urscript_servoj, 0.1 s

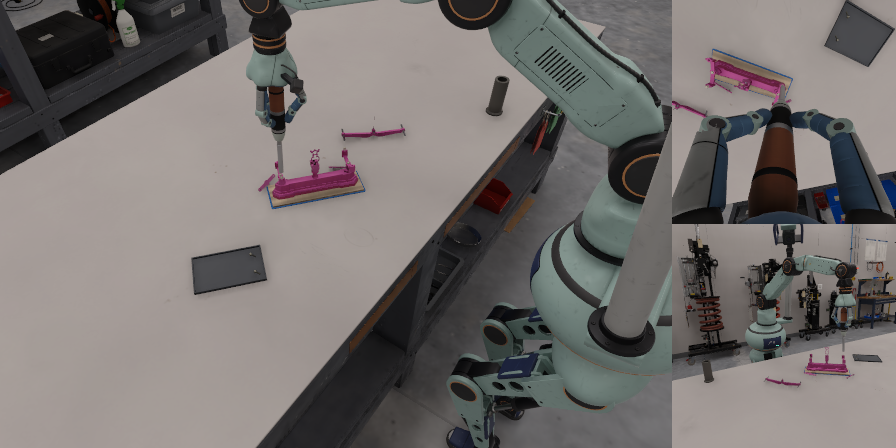R joints -16 41 56 -1 73 -26, 605 176 243, 2 2 -100, 74 67 3, 22, tips 0 -24 145, 14 8 144, -16 8 144. Torso joints 253. Base. Camera -13 787 836, 42 -55 -73, -80 -60 -1
servoj([-0.2765, 0.7173, 0.9714, -0.0251, 1.2756, -0.4586])
rq_move(215)
set_thumb([0.000, -0.024, 0.145])
set_index([0.014, 0.008, 0.144])
set_middle([-0.016, 0.008, 0.144])
set_torso([0.253])
set_base([0.000, 0.000, 0.0000])

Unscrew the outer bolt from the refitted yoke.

servoj([-0.2738, 0.7237, 0.9585, -0.0251, 1.2876, -0.1733])
rq_move(241)
set_thumb([-0.002, 0.005, 0.129])
set_index([-0.007, -0.004, 0.129])
set_middle([0.015, -0.015, 0.115])
